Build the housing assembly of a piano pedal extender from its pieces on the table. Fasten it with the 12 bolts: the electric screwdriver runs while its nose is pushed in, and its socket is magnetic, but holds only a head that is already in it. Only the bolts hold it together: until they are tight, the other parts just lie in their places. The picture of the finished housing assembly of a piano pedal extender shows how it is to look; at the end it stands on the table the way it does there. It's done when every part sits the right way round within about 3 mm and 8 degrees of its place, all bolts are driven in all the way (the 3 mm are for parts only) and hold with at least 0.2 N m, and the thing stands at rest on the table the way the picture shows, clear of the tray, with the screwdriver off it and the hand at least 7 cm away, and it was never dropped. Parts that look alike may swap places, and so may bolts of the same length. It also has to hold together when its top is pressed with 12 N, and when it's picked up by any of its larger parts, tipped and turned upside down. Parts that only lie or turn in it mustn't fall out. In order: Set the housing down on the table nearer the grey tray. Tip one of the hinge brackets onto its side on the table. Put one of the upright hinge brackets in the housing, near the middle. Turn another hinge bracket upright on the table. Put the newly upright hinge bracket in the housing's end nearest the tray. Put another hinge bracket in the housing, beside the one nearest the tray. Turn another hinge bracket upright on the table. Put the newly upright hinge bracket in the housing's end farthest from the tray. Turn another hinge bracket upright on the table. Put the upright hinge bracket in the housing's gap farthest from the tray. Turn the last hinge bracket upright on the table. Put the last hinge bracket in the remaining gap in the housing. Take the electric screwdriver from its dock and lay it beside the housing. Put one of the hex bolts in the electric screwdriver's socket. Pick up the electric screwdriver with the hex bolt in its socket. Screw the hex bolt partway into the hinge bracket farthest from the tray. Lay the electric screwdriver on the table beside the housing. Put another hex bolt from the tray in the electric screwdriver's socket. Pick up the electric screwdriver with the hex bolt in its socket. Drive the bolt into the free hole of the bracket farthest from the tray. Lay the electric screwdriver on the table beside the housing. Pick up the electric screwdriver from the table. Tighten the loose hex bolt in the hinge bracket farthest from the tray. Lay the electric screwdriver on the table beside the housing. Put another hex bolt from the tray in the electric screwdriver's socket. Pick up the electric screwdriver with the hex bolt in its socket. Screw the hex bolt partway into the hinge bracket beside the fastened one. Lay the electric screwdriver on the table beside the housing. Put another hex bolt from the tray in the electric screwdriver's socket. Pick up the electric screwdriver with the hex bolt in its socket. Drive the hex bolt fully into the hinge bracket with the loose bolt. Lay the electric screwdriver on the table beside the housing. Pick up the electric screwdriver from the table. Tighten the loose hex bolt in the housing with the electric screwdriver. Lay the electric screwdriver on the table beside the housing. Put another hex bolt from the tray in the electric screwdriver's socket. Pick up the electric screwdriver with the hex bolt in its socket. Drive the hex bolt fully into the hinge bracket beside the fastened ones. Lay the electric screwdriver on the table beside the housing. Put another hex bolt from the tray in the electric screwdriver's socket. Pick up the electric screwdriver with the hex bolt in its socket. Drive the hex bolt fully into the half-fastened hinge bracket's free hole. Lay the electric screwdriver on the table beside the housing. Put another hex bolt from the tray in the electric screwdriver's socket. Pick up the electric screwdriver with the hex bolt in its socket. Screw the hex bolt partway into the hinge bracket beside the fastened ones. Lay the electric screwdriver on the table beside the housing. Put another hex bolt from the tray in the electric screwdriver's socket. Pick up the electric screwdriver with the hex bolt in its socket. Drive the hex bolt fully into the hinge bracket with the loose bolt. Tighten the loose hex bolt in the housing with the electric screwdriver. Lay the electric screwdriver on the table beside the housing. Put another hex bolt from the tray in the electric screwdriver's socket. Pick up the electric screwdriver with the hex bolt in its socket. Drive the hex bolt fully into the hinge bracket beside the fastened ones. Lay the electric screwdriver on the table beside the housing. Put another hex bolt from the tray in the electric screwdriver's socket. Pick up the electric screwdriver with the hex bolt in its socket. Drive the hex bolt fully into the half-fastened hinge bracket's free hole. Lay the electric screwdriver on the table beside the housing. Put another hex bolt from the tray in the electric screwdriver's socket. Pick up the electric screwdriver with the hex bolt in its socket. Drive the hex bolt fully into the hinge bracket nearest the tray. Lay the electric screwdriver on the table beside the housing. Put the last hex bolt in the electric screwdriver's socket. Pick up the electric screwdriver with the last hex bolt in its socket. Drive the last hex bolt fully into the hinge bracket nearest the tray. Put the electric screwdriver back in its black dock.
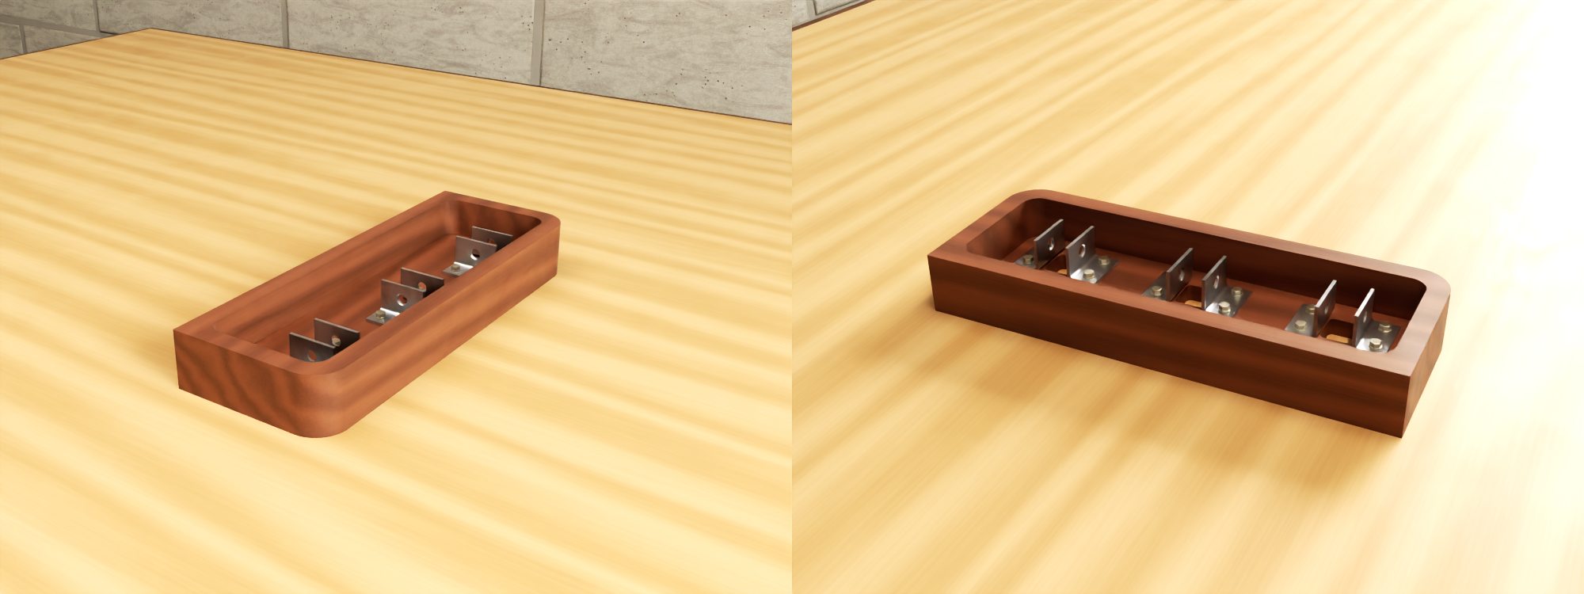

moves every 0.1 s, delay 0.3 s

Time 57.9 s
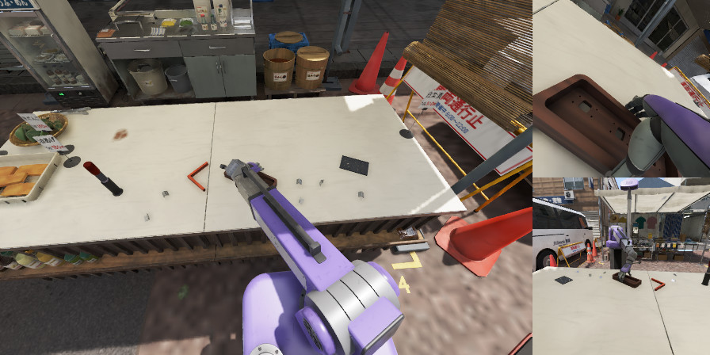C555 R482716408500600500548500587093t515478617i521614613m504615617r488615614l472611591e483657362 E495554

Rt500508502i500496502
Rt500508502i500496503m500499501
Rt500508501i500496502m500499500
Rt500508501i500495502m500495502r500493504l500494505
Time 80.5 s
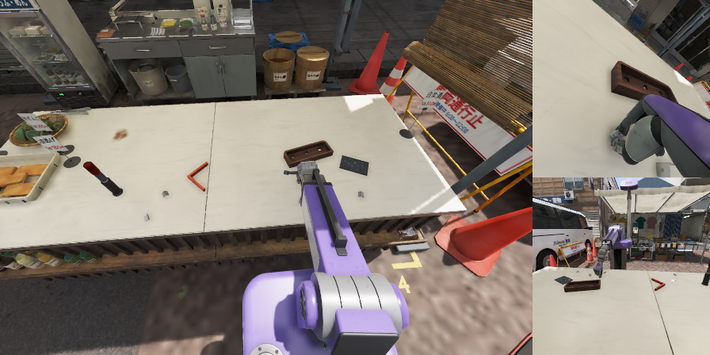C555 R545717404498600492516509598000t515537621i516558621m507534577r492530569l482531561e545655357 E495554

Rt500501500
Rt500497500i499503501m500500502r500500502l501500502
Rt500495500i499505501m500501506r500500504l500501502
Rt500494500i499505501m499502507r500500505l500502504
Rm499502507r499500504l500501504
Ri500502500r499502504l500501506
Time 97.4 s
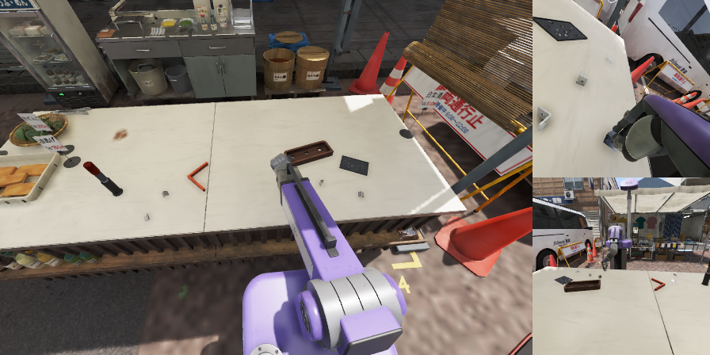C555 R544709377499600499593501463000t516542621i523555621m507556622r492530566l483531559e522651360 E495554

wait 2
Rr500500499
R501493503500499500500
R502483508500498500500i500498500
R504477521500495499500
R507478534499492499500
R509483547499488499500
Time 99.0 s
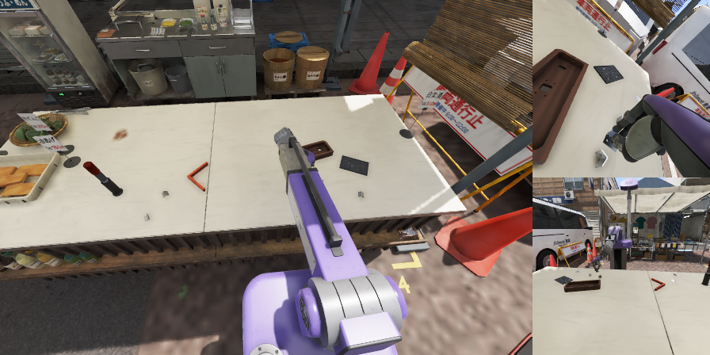C555 R551697413503600496600497497000t516542621i523555621m507556622r492529567l483531559e525643385 E495554

R513506555501485498500i500499500
R512508551501487499500t501505499
R510510544502489499500t501505498
R506513531502492499500
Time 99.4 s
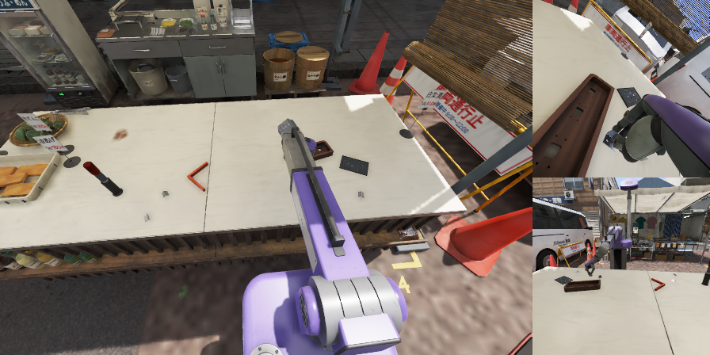C555 R556698434506600497598495519000t516542621i523555621m507556622r492529567l483531559e528644400 E495554

R503515520i500498499
R502512509501498500500
hold
R501502499
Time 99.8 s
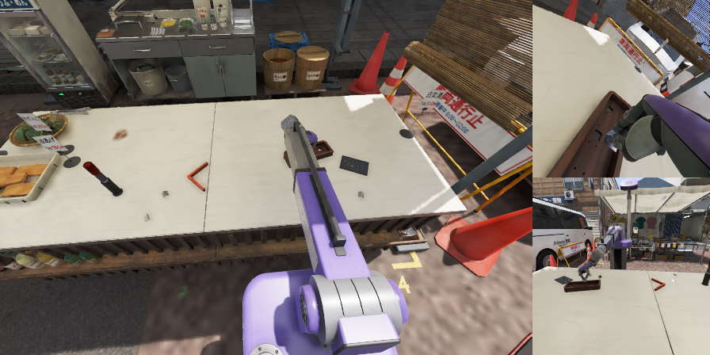C555 R559702450507600499595494531000t516542621i524556622m507556622r492529567l483531559e532648412 E495554

hold
hold
hold
hold
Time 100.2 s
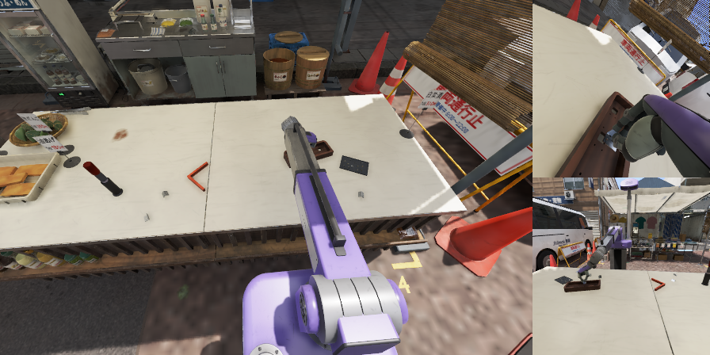C555 R559705451507600499594493532000t516543620i524556621m507556622r492529567l483531559e532651414 E495554

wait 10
R499503501498497499500
R497509504497495499500
R497513504497495499500
R499513501
R500511499
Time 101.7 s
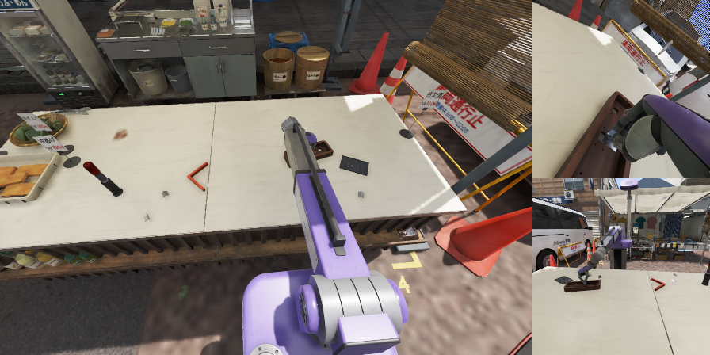C555 R559706452508600498594493534000t516543620i524556621m507556622r492529567l483531559e532652415 E495554

R501509499
R501507499
R501504499
hold
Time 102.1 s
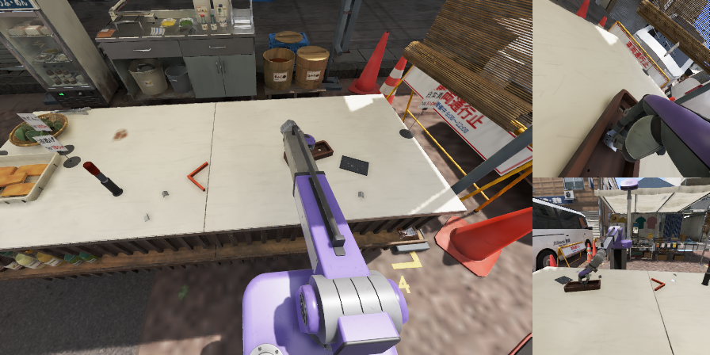C555 R558711453509600496592493538000t516543620i524556621m507556622r492529567l483531559e531656416 E495554

hold
R500499499
hold
hold
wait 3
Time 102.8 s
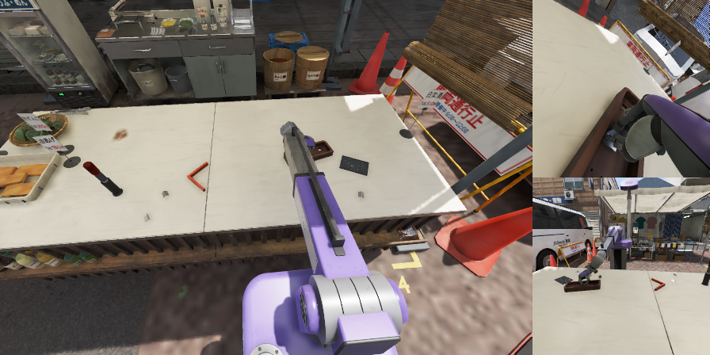C555 R558713453509600496592493538000t516543620i524556621m507556622r492529567l483531559e531658416 E495554

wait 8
Rt499503499i499497499
R501499500500501500500
R501500500
hold
R500500499
Rt500503499r500500499
Rt500501500i500499500m500499500l500500501
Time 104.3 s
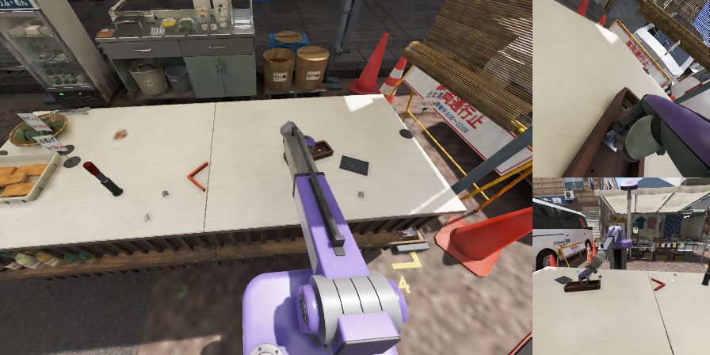C555 R558713453509600496593493537000t516542621i524556621m507556622r492529567l483531559e531658416 E495554

Rt500499500i500501500m500501500r499500500l500500499
Rr499500500l500500499
Rt500498500i500502500m500502500r500500501l500500499
Rt500494501i500505501m500504500r500500503l500500504
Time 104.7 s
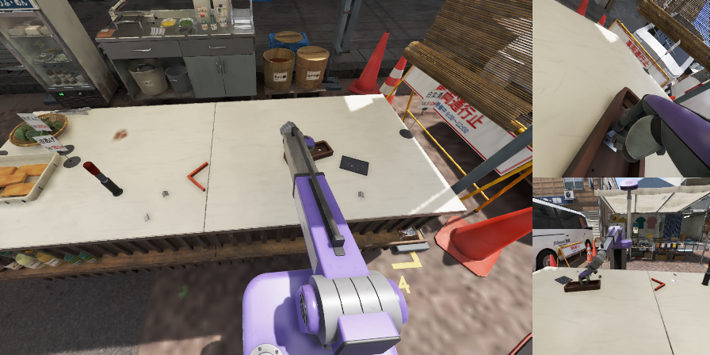C555 R558713453509600496593493537000t516542621i524555621m507556622r492529567l483531560e531659416 E495554

Rt500494501i500506502r500501507l500501507
Rt500494501m500503501r500501508l499501507
Rr500501503l500500504
Rr500501504l500501505
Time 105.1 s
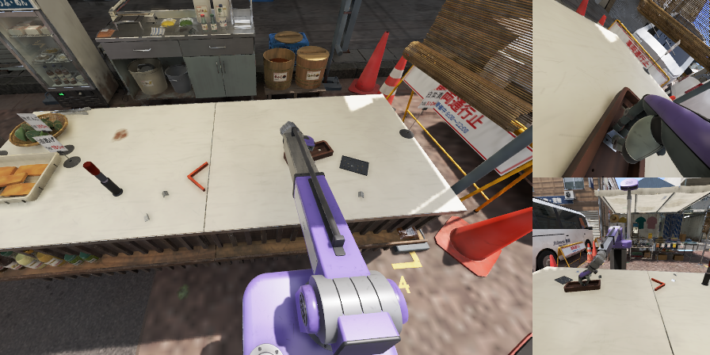C555 R558713453509600496593493537005t516539621i524559621m507559622r492529569l483531561e531659416 E495554

Ri500499500r500501503l500501505
Rl500501504
hold
Ri500499500
hold
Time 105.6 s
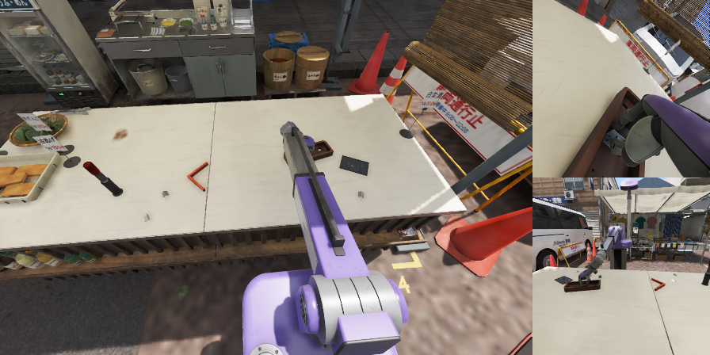C555 R558713453509600496593493537012t515534622i524563623m507561623r492531576l482532568e531659416 E495554

hold
R501497499
R501495499
R501491499
R500487498t500499500i500501500m500501500
R501482495
R501479490
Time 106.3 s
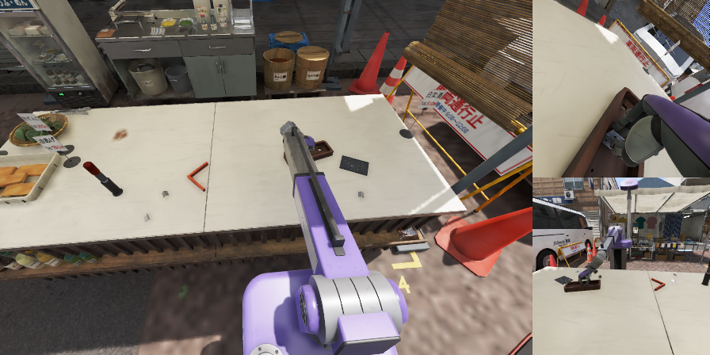C555 R558713453509600496593493537012t515534622i524561623m507561623r492531578l482532570e531658416 E495554

R502480483
R502484479
R502491484
hold
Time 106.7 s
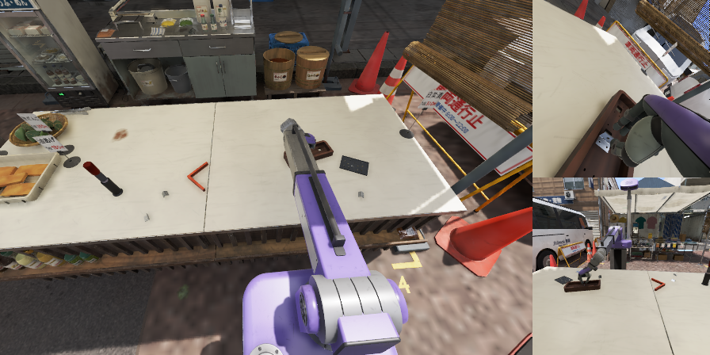C555 R558707451509600496593493537013t515533622i524562623m507562623r492531578l482532570e531653414 E495554

hold
hold
hold
hold
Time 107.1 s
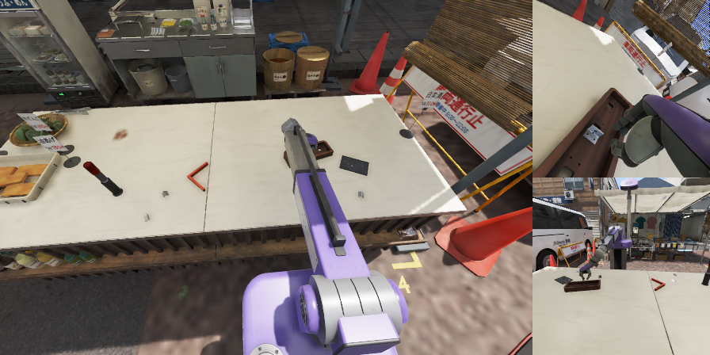C555 R559703446508600496593493537014t515533622i524562623m507562623r492531578l482532570e532649409 E495554

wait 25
Rt500496501i500506501m499498499
Rt499484503i498519501m499491494
Rt500472503i497531499m499480479
Rt500464500i494534496m500478469
Ri495525495m501485471
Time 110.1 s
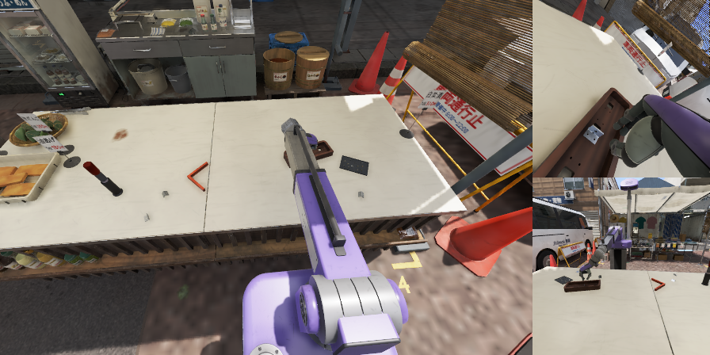C555 R559703446509600496593493537016t515532622i524565623m506561623r492531578l482532570e532649409 E495554

Rt500482497i495513496m501493482
hold
hold
hold
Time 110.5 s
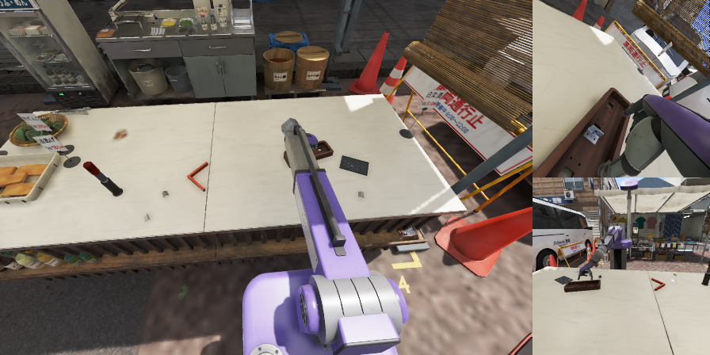C555 R559703446509600496593493537059t515496624i518601620m506538591r492531578l482532570e532649409 E495554

hold
R503498496t500502500i500498501
R510497489500498501500t500506500i500495502
R519496481500496501500t500509500i499492503
R529495473500493501500t500511500i499490503
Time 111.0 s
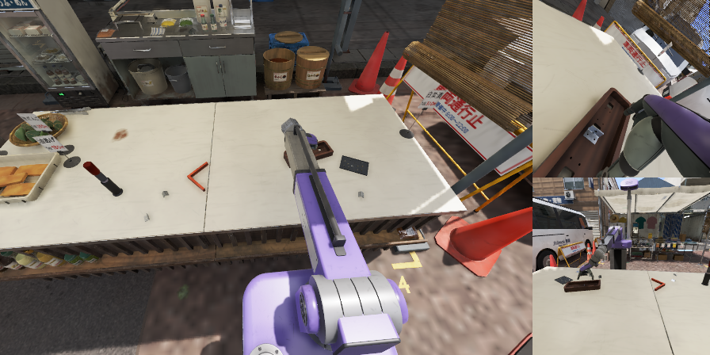C555 R559703446509600496593493537065t515490622i516603619m506536587r492531578l482532570e532649409 E495554

R534495468500490502500t500511500i499489503
R538496464500488502500t500511500i500489502
R541497462500486503500t500510500i500489502
R543497462500484502500t500509500i500489501
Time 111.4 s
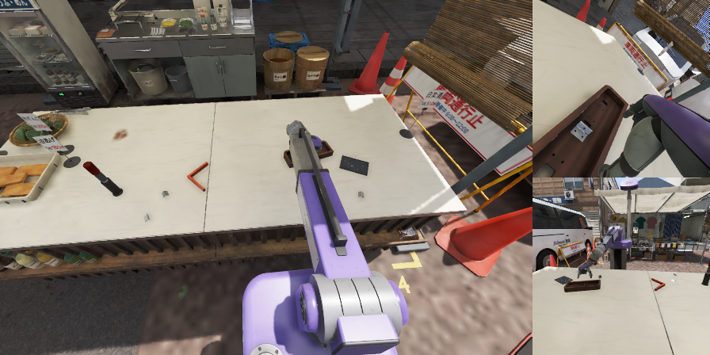C555 R565702440508600497591494541052t515499622i515596621m506536587r492531578l482532570e538648402 E495554

R544498462499483503500i500494500
R543498462499482503500t500505500i500498500
R543499462499482503500t500505500i500499500
R543498462499481503500t500506500i500496500
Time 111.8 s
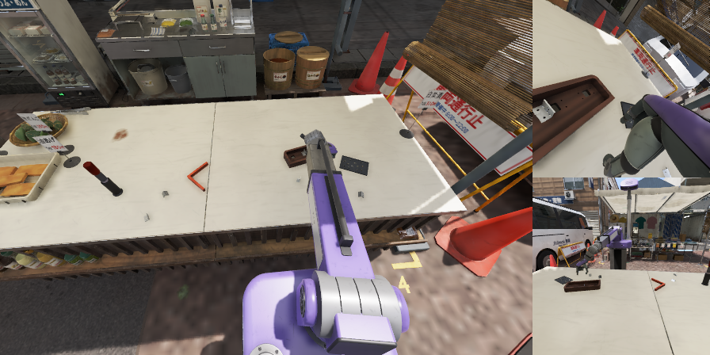C555 R580701427505600497582497557033t515511622i515582623m506536587r492531578l482532570e554646384 E495554

R542499463499481503500t500500499i500493500m500500499
R543499463499482503500t501512497i502481498m500499496r500499496l501499498
R543500463498482502500t503527491i504467492m500498496l501499496
R543502464498483502500t502526492i503474493m500498496r500499496
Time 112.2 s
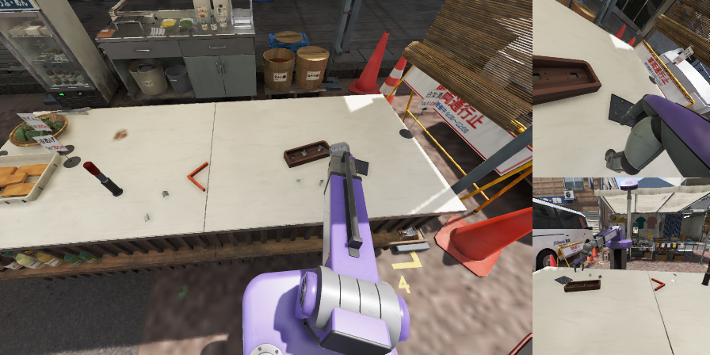C555 R595701413501600497566502575025t515518622i515578623m506536587r492531578l482532570e572644367 E495554

R544505464498483502500t499492502i498515501m500501503r500501502l500501502
R543508464498485502500i497525505l500501502
R540510465498487501500
R534510469498489501500l500500502
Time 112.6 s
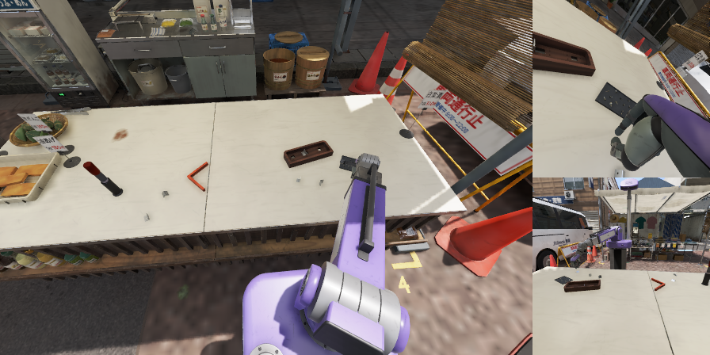C555 R611701399498600495546505588000t517539616i518550618m506534583r492530574l483531567e591644353 E495554

R526511475499492500500
R516513483499495500500
R508513490499497500500
R503508496
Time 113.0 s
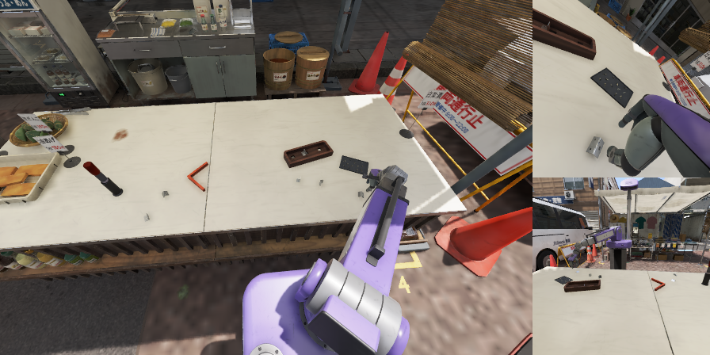C555 R626705386497600493530507595019t515521622i515574623m506536587r492532577l482532569e608646343 E495554

hold
hold
hold
hold
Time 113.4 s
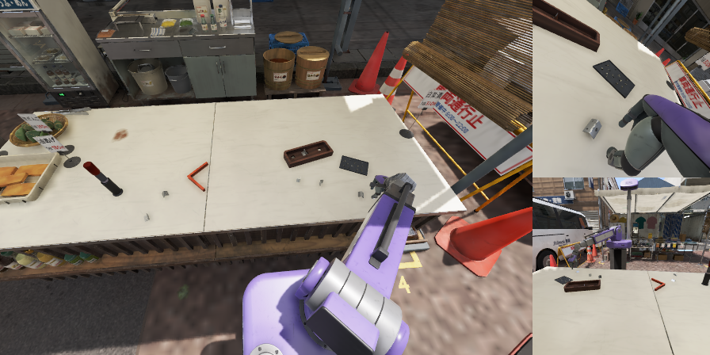C555 R631709382497600493525508597020t515520622i515575623m506536587r492532578l482532570e613650339 E495554

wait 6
R495501501
R489503503
R484505505
R482505505500499500500
R482506505
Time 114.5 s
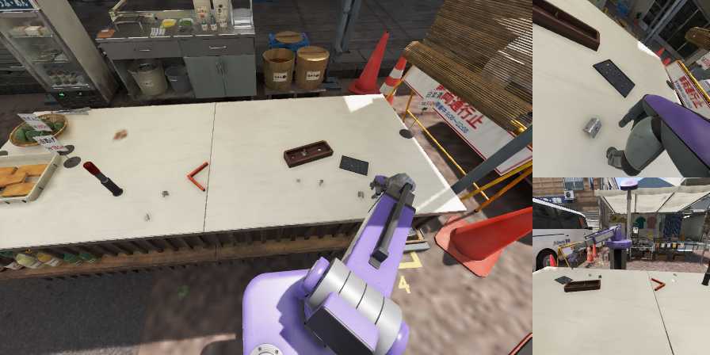C555 R631709382497600492525508597020t515520622i515575623m506536587r492532578l482532570e613650339 E495554

R482505505
R486507504
R493510502
R498511501
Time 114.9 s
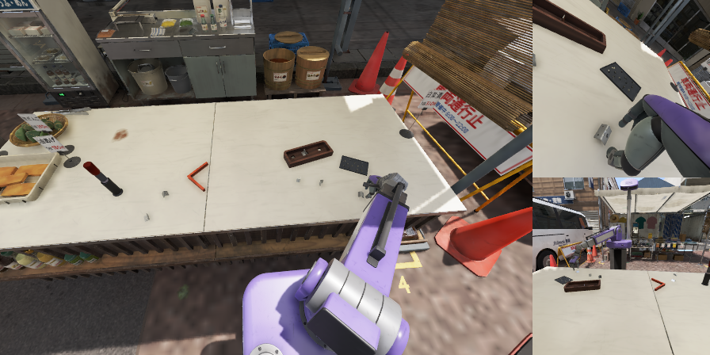C555 R624712384497600492524508597020t515520622i515575623m506536587r492532578l482532570e607651341 E495554

R500510500
R500506500
R500504500
R500502500
